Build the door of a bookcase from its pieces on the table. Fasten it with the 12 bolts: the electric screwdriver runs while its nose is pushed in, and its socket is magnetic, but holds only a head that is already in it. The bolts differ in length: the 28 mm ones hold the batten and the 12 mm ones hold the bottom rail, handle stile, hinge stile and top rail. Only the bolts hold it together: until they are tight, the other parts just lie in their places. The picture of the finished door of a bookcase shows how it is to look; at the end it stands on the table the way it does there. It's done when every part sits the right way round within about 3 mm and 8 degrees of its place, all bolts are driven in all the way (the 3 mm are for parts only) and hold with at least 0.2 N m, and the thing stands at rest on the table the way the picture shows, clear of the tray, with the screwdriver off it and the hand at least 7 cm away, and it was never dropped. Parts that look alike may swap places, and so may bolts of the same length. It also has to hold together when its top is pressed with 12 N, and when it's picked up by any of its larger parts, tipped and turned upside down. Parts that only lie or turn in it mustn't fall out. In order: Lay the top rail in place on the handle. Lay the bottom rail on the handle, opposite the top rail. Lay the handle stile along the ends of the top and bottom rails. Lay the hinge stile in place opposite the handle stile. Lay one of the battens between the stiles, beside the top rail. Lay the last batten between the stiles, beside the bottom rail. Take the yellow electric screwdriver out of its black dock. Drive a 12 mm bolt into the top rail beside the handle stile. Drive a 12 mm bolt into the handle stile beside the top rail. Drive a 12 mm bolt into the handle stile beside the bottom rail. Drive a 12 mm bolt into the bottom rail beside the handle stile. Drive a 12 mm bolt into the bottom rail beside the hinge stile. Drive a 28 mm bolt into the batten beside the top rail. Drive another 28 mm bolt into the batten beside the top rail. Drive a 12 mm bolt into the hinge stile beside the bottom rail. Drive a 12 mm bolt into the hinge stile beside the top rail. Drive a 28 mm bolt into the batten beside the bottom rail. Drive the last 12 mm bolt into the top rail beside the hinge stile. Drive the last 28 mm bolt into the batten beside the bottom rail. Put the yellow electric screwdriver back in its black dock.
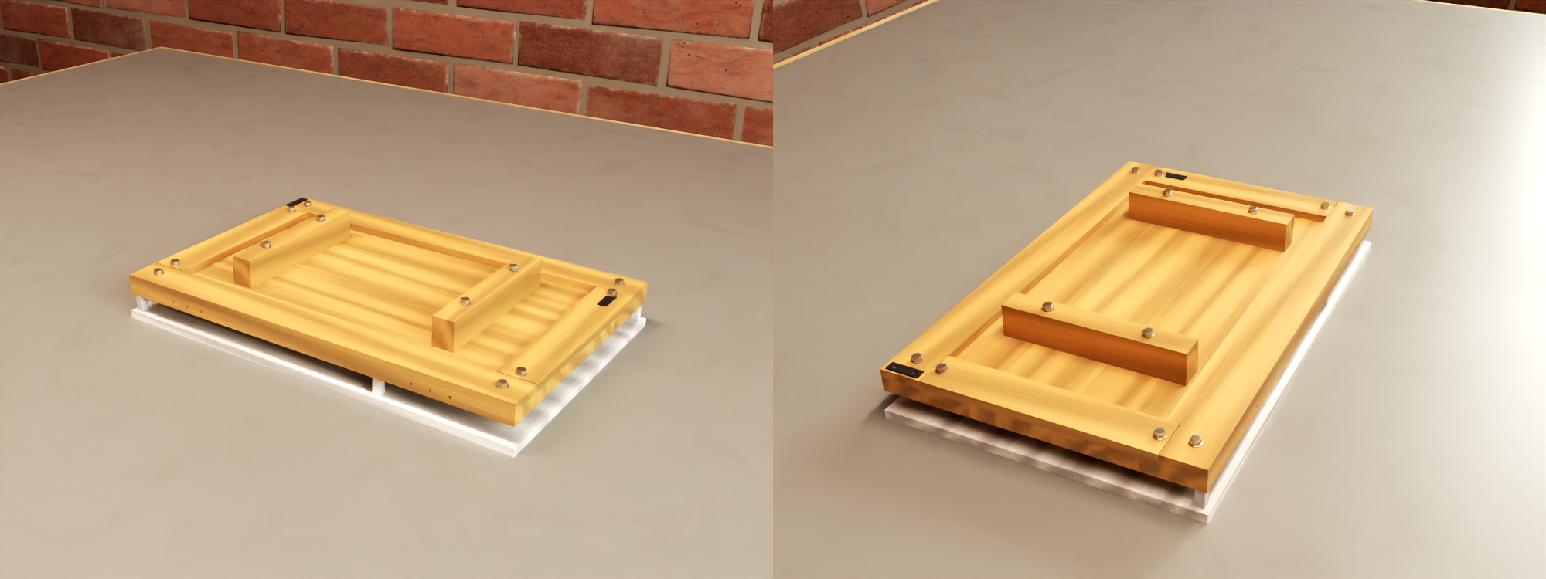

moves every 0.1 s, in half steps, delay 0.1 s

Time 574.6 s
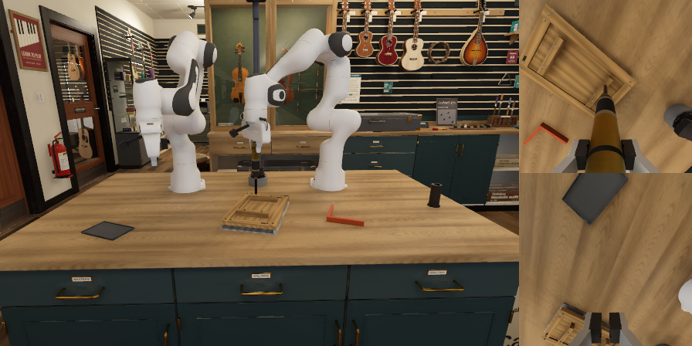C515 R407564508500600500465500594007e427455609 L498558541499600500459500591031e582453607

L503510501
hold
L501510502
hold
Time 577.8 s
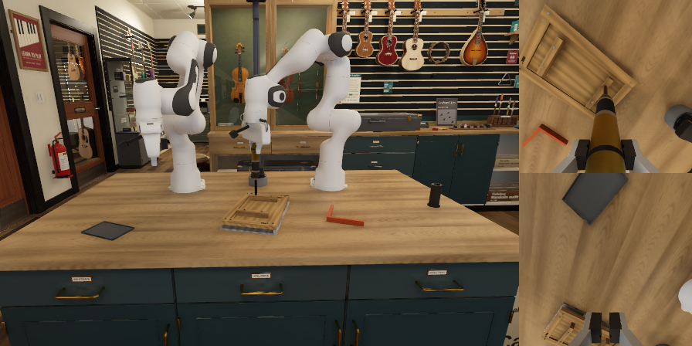C515 R407564508500600500465500594007e427455609 L498560540498600500459500591031e581453606

hold
hold
hold
hold
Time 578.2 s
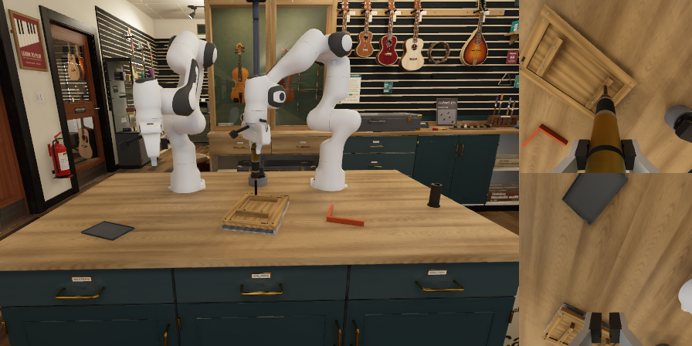C515 R407564508500600500465500594007e427455609 L498560541498600500459499591031e581453606

L503510501
hold
L503512501
hold
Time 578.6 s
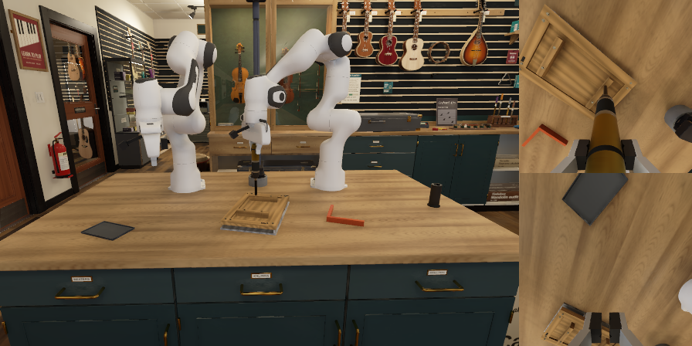C515 R407564508500600500465500594007e427455609 L498560540498600500459500591031e581453606

hold
hold
hold
hold
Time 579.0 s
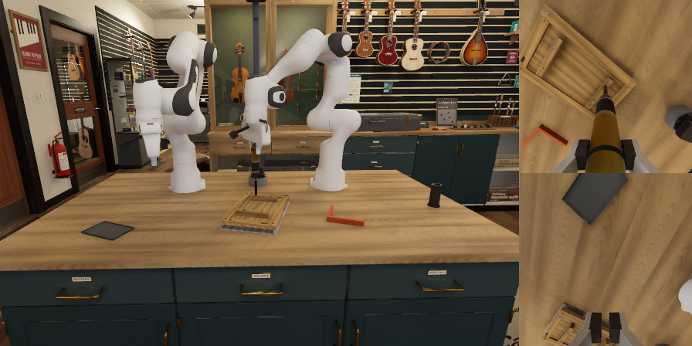C515 R407564508500600500465500594007e427455609 L498560540498600500459500591031e581453606

hold
hold
hold
hold
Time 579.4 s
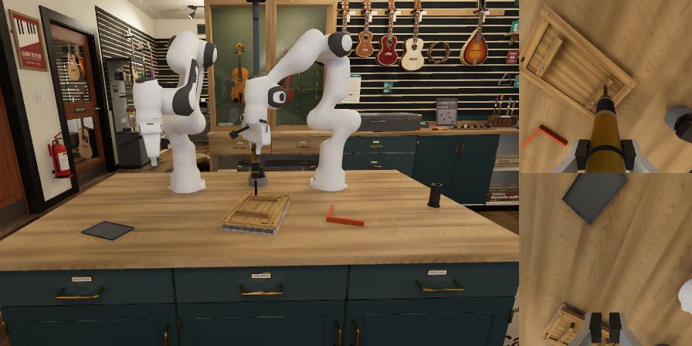C515 R407564508500600500465500594007e427455609 L498560540498600500458499591031e581453606

L503512503499502498500
hold
hold
L504512501
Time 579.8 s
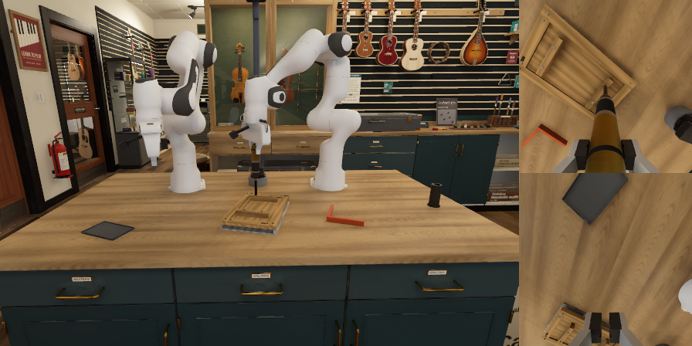C515 R407564508500600500465500594007e427455609 L498560541498600499458500591031e581453606

hold
hold
hold
hold
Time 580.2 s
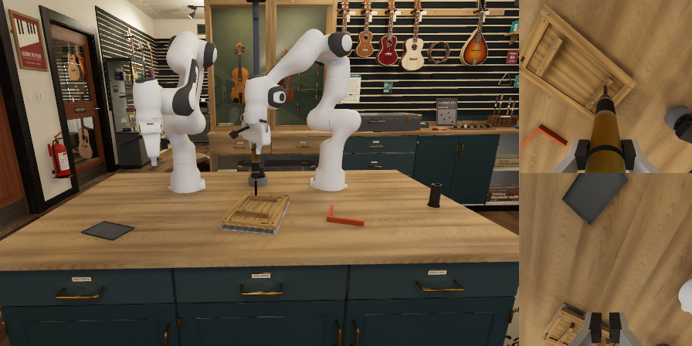C515 R407564508500600500465500594007e427455609 L498560541498600500458499591031e581453606

L503512501499498498500
L503512501499490498500
L504498501499486498500
L504466501
